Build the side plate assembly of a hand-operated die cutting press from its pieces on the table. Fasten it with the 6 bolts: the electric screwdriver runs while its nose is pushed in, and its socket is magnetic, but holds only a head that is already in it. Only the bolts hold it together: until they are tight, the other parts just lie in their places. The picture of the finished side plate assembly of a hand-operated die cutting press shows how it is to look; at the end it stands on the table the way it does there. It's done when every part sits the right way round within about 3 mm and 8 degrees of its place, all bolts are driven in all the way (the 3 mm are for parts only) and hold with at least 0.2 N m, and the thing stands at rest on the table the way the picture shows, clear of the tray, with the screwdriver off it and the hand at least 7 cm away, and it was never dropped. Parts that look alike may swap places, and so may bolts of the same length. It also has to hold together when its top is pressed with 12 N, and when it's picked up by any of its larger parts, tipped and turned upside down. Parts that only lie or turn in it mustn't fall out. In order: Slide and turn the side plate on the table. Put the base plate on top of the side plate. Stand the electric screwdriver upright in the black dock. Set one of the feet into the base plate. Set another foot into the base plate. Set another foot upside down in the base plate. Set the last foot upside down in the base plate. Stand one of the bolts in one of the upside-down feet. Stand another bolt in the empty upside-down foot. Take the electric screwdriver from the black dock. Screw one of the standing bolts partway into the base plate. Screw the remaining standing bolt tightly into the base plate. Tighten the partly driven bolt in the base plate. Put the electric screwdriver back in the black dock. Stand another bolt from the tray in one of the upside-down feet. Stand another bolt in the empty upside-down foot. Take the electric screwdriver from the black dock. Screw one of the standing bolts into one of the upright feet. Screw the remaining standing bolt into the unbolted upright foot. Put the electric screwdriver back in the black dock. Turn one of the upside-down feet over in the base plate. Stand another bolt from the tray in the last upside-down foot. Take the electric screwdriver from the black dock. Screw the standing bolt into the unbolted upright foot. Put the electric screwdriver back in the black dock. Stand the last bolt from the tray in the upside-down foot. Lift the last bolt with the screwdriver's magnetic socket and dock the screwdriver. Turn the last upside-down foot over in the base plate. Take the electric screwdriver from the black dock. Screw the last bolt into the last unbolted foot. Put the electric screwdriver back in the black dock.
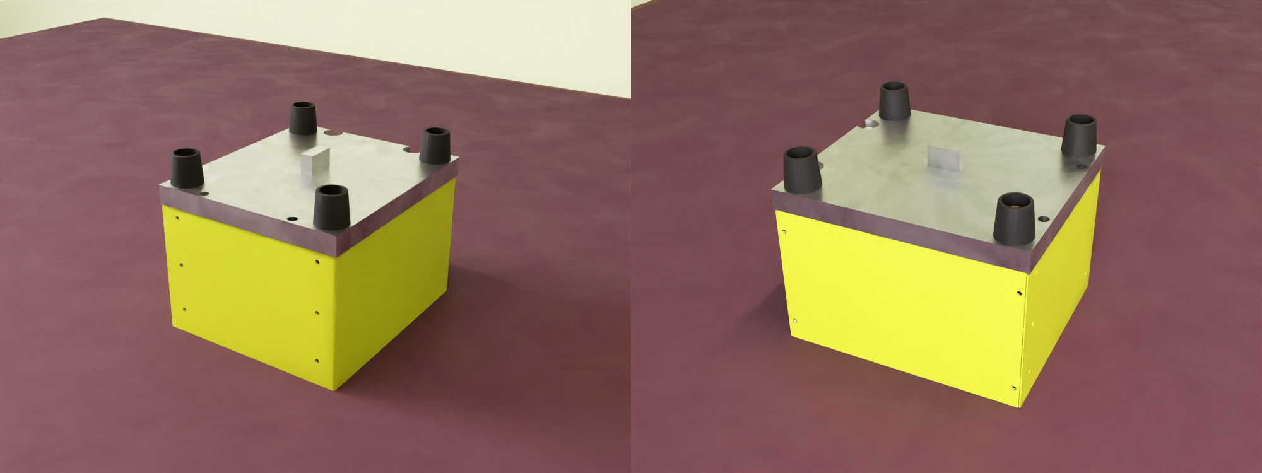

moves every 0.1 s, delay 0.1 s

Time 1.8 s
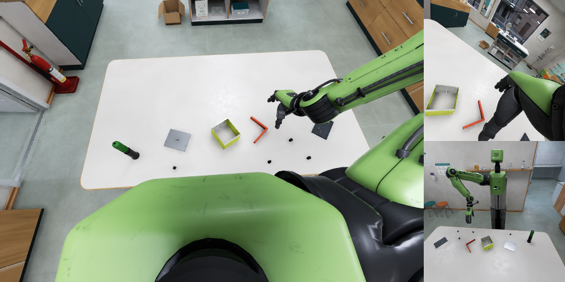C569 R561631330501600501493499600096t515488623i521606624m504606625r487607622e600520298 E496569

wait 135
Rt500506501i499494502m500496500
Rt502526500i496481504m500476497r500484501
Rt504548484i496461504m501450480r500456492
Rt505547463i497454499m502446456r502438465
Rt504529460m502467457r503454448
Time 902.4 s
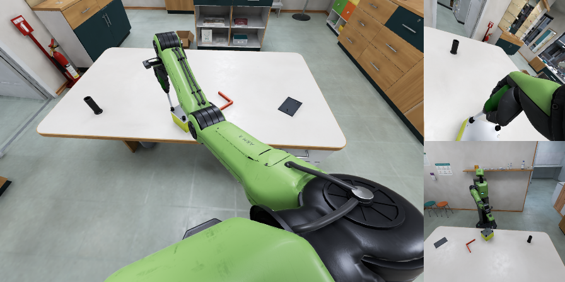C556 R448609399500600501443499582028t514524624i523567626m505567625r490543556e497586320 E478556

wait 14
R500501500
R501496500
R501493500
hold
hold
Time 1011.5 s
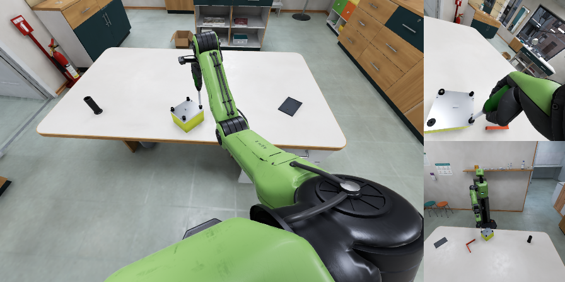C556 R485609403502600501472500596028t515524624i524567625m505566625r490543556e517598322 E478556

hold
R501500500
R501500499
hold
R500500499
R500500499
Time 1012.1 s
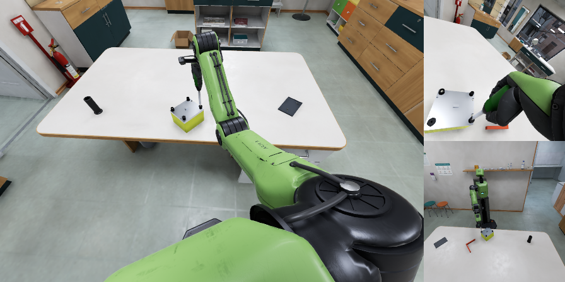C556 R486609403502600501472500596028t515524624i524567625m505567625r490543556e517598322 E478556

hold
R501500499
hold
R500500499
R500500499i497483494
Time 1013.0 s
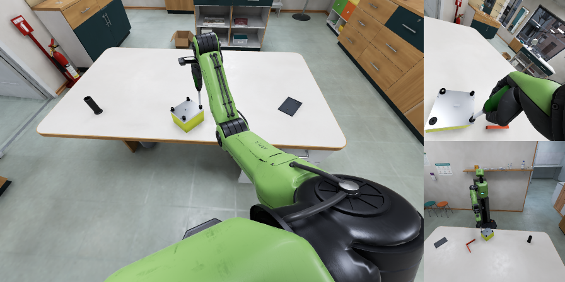C556 R486609402501600501472499596028t515524624i524567625m505566625r490543556e517599321 E478556

hold
hold
hold
hold
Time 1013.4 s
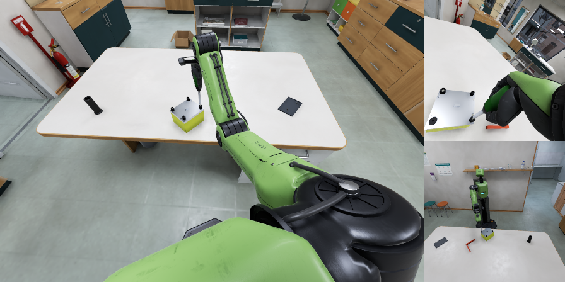C556 R486609402501600501472499596028t515524624i524567625m506567625r490543556e517599321 E478556

hold
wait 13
R501500499
hold
R501501499
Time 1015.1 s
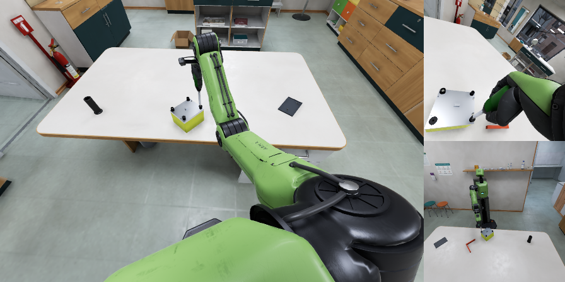C556 R486609402501600501472499596028t515524624i524567625m506567625r490543556e517599321 E478556

hold
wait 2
R501500499
Rt504533488
R501500499
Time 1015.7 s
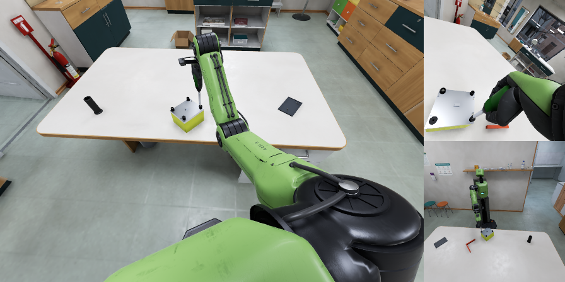C556 R486609401501600501472499596028t515524624i524567625m506567625r490543556e517600321 E478556

R501500499i497483495
R501500499
hold
hold
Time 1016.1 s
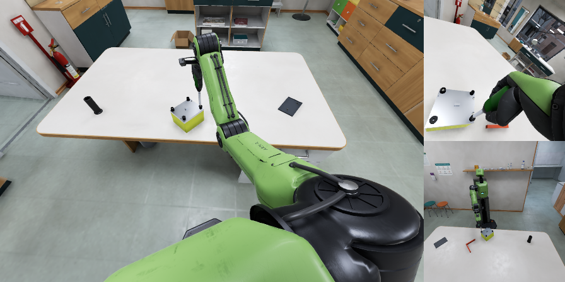C556 R486609401501600501472499596028t516524624i524567625m506567625r490543556e517600321 E478556

hold
hold
hold
hold
Rt503533488
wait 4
Rt502533488
hold
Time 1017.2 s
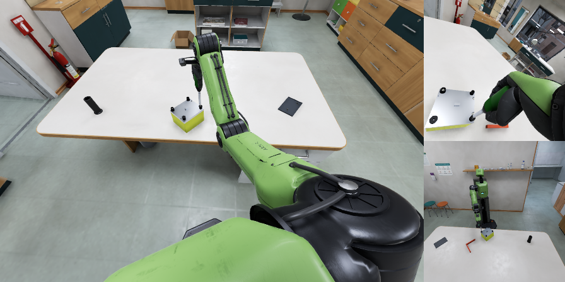C556 R486609401501600501472499596028t516524624i524567625m506567625r490543556e517600321 E478556

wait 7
R501500499
Ri498483495
R502500499
hold
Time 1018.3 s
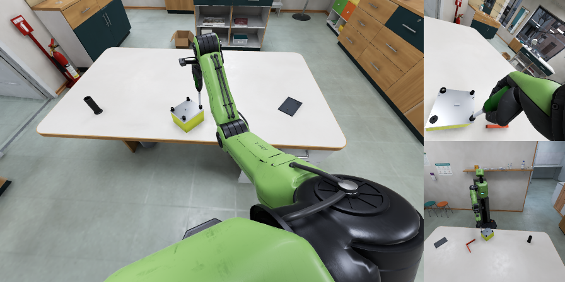C556 R486609401502600501472499596028t516524624i525567625m506567625r490543556e517600321 E478556

R501499499
R501499498
hold
R501500499
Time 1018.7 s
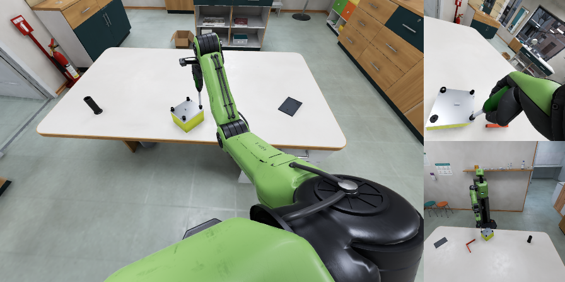C556 R487609400502600501472499596028t516524624i525567625m506567625r490543556e517600321 E478556

R501500499
hold
hold
hold
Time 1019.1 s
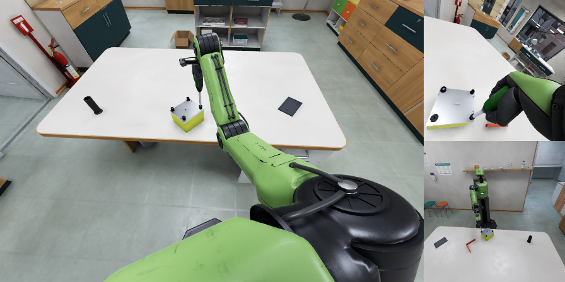C556 R487609400502600501472499596028t515524624i525567625m506567625r490543556e517600321 E478556

hold
hold
hold
hold
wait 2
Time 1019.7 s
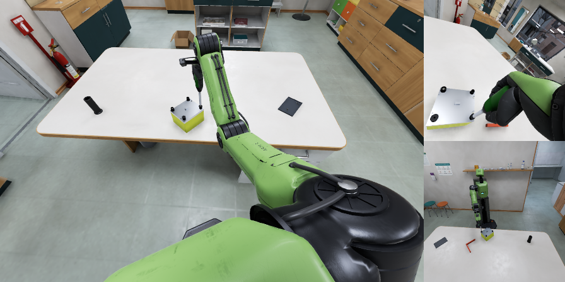C556 R487609400502600501472499596028t515524624i525567625m506567625r490543556e517600321 E478556

Rt503533488
hold
hold
hold
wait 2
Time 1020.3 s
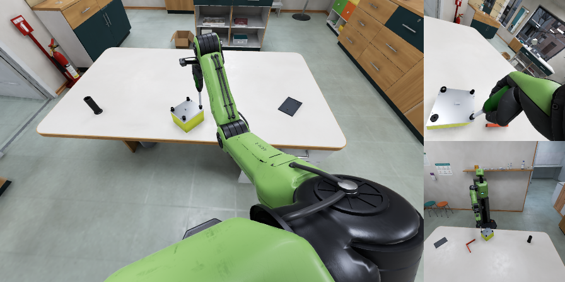C556 R487609400502600501472499596028t516524624i525567625m506567625r490543556e517600321 E478556

hold
hold
hold
hold
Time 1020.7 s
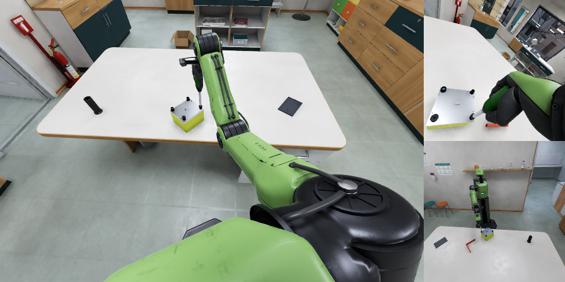C556 R487609400502600501472499596028t516524624i525567625m506567625r490543556e517600321 E478556

hold
R500501500
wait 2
R499501501
hold
R500502501
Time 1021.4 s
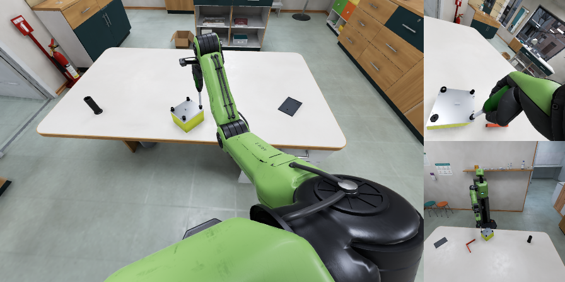C556 R486609400502600501472499596028t516524624i525567625m506567625r490543556e517600321 E478556

hold
hold
hold
hold
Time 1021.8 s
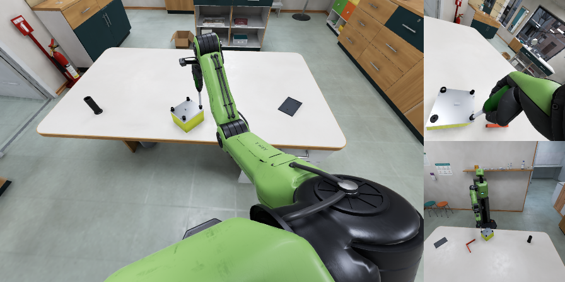C556 R486609401502600501472499596028t515524624i525567625m506567625r490543556e517600321 E478556

hold
hold
hold
hold
hold
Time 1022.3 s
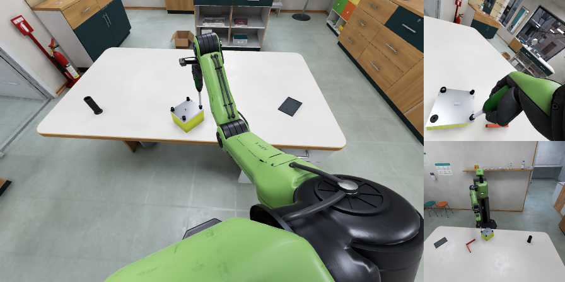C556 R486609401502600501472499596028t515524624i525567625m506567625r490543556e517600321 E478556

Rt504533488
hold
hold
hold
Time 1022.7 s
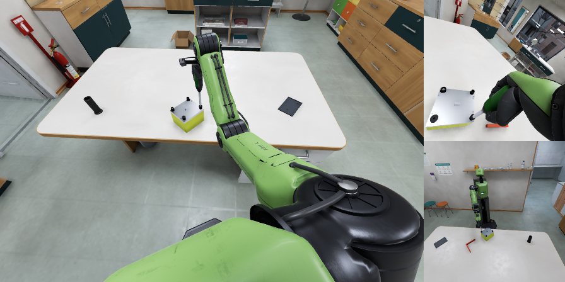C556 R486609401502600501472499596028t516524624i525567625m506567625r490543556e517600321 E478556

hold
hold
hold
hold
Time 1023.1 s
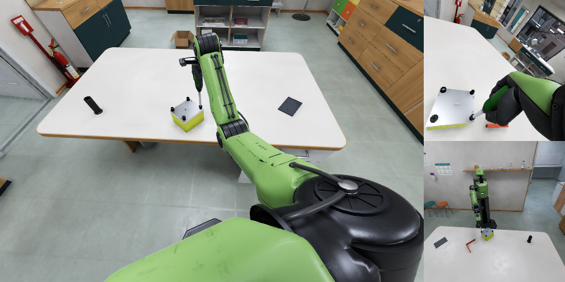C556 R486609401502600501472499596028t516524624i525567625m506567625r490543556e517600321 E478556

hold
hold
hold
R500502500
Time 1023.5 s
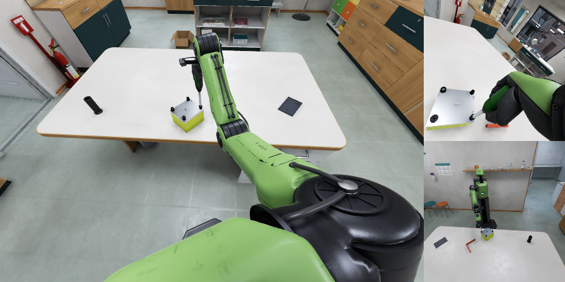C556 R486609401502600501472499596028t516524624i525567625m506567625r490543556e517600321 E478556

R500504500
R500505500
R501506500
hold
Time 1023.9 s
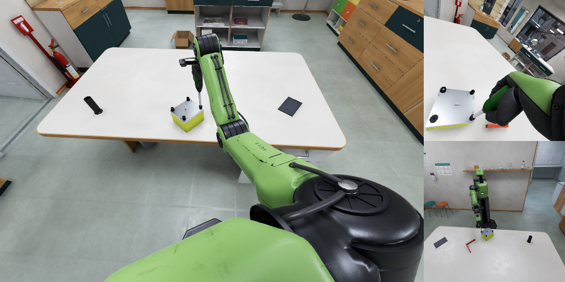C556 R486609401502600502472499596028t516524624i525567625m506567625r490543556e517600321 E478556

R501505500
hold
hold
Rt503533488
hold
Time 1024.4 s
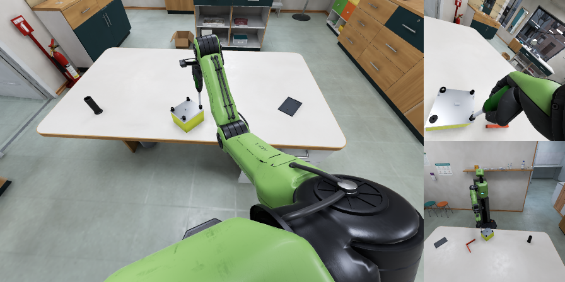C556 R486610401501600502472498596028t516524624i525567625m506567625r490543556e517601321 E478556

hold
hold
R501502500
R501500499
R501500499
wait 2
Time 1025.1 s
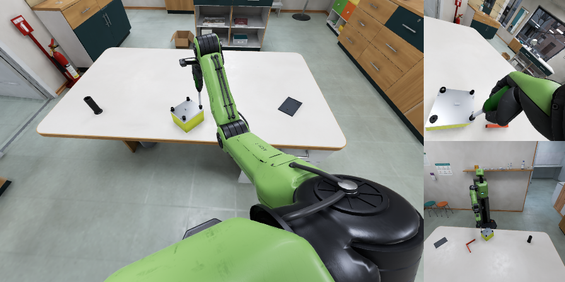C556 R487609401502600502472499596028t516524624i525567625m506567625r490543556e517600321 E478556

Rt502533488
hold
R500501500
R500500501
R500499501
R500496501498499499500
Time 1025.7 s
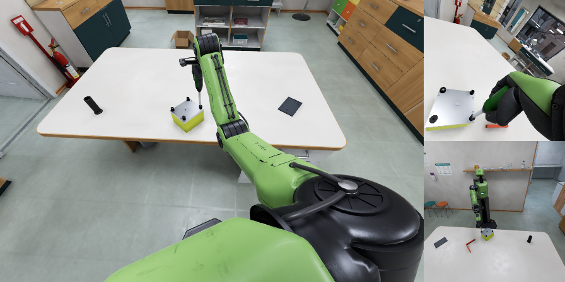C556 R486609401502600502472499596028t516524624i525567625m506567625r490543556e517600321 E478556

R499493501
R499489501
R499487502
R500487503
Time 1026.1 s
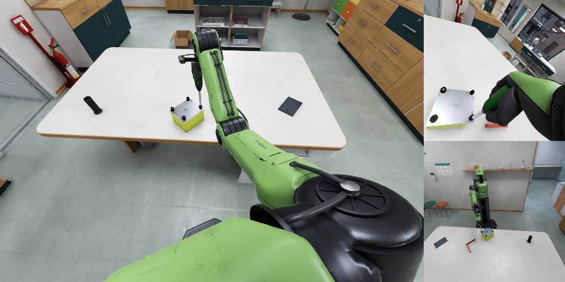C556 R486607401503600500472501596028t515524624i525567625m506567625r490543556e517598322 E478556

R501490504i496483494
R502493503500501500500
R501495502t504533488
hold
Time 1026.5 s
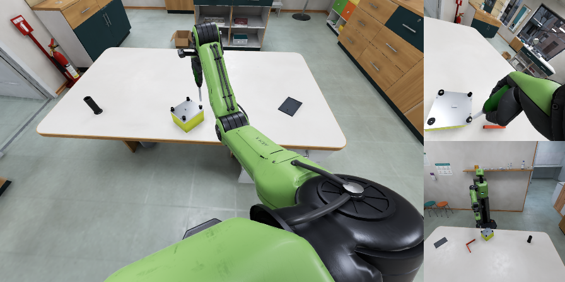C556 R486603403503600500472501596028t515524624i524567625m506567625r490543556e516595324 E478556

hold
Rt503533488
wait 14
Rt502533488
hold
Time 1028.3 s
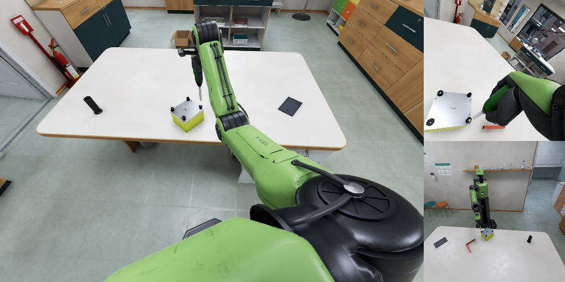C556 R486603403502600500472501596028t516524624i524567625m506567625r490543556e516594324 E478556

hold
hold
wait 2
Ri498483495
hold
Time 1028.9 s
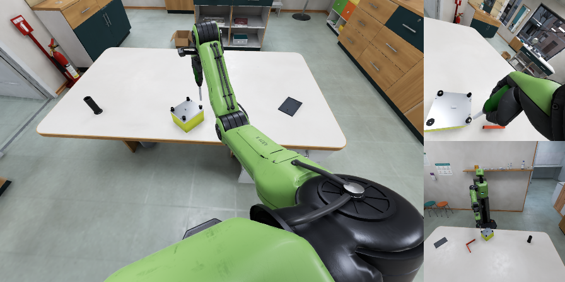C556 R486603403502600500472501596028t515524624i524567625m506567625r490543556e516594324 E478556

hold
hold
Rt504533488
hold
hold
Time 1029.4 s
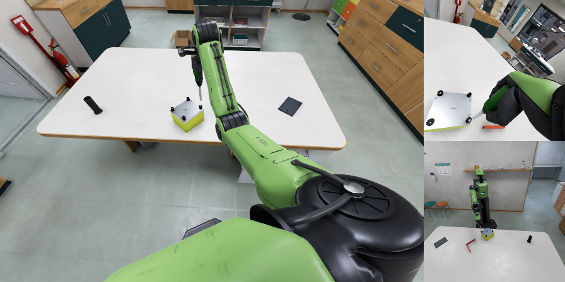C556 R486603403502600500472501596028t515524624i524567626m506567625r490543556e516594324 E478556

hold
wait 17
Rt504533488
hold
hold
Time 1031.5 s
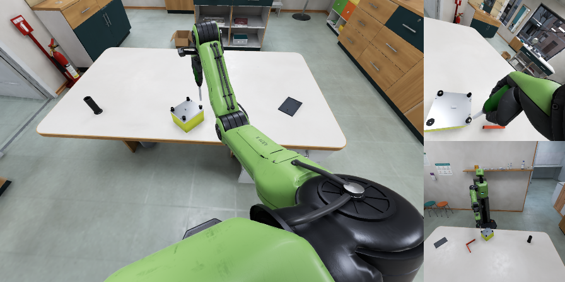C556 R486603403502600500472501596028t515524624i524567626m506567625r490543556e516594324 E478556

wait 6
R501498499501500500500
R502498497502501501500
R503499495503502502500
R505499492505502503500
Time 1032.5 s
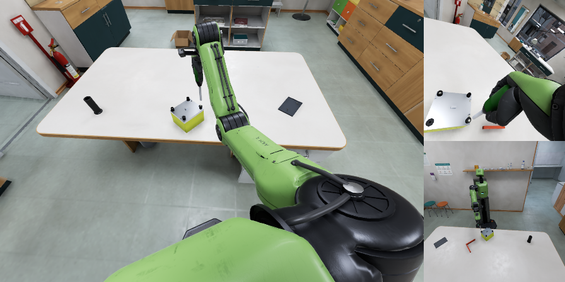C556 R487603402502600501473499596028t515524624i524567626m506567625r490543556e517595323 E478556

R506500490507503503500
R506500490507503504500
R505500490507503504500
R505500490506502503500
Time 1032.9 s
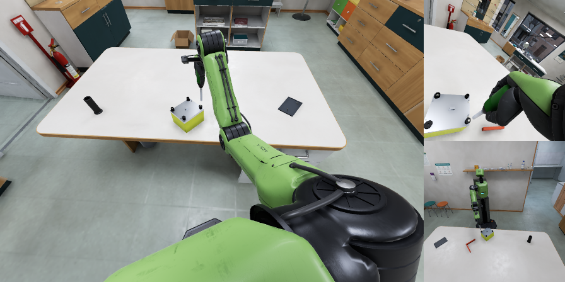C556 R489603399497599510477490597028t515524624i524567626m506567625r490543556e520603319 E478556

R504500491505501502500
R502500494503501502500
Rt504533488
R500499499
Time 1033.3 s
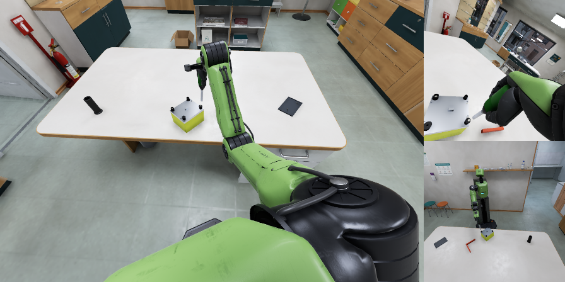C556 R490604396494598518480481596028t515524624i524567626m506567625r490543556e522609315 E478556

hold
hold
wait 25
R500499499
R499500497501499500500
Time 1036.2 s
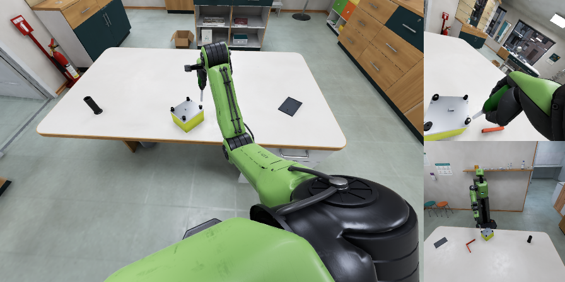C556 R491604396493598517480482596028t516524624i524567626m506567625r490543556e522609315 E478556

R498502496
R497505496500499500500
R497505496500499500500
R497505497
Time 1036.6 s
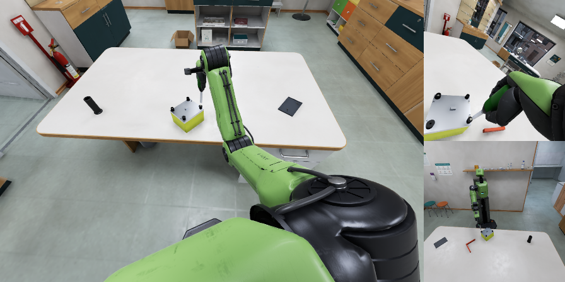C556 R490606395493598518479481596028t516524624i524567626m506567625r490543556e522611313 E478556

R498504498500499500500
R499502499
R499500500
hold
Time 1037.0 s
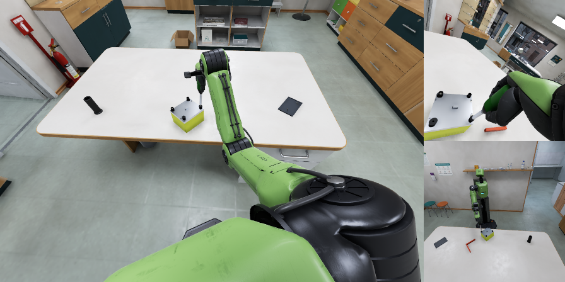C556 R489608394493598518478481596028t516524624i524567626m506567625r490543556e522612312 E478556

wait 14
Rt503532488
hold
hold
hold
hold
hold
hold
hold
hold
R500499500
R501501500
R501501500
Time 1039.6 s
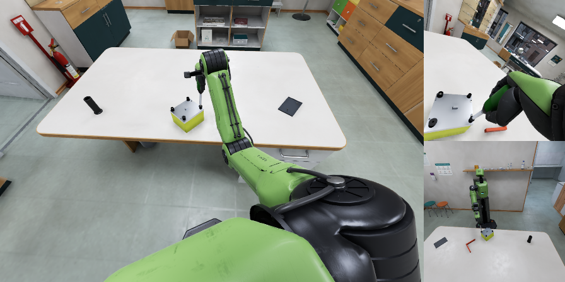C556 R489608395493598518478481596028t516524624i524567626m506567625r490543556e522612312 E478556

R501500500
R500499500m499486494
R500500500
R499501500
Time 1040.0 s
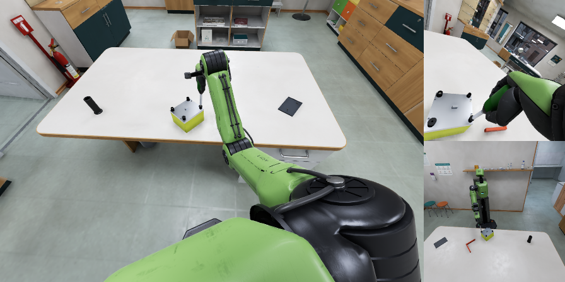C556 R489608395493598518478481596028t516524624i524567626m506567625r490543556e522612312 E478556

R500502499
R500501499
R500502500
R500504500500500500500i497482494
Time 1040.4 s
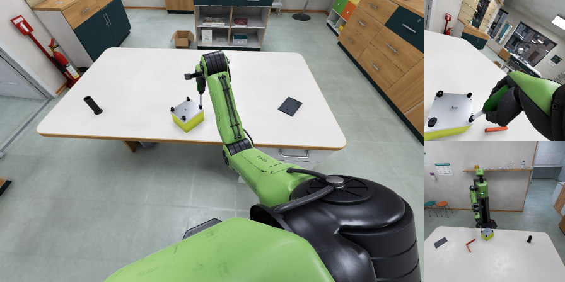C556 R489609395493598518478481596028t516524624i524567626m505567625r490543556e522612312 E478556

R500506500
R499507501t502532488
hold
R500506501
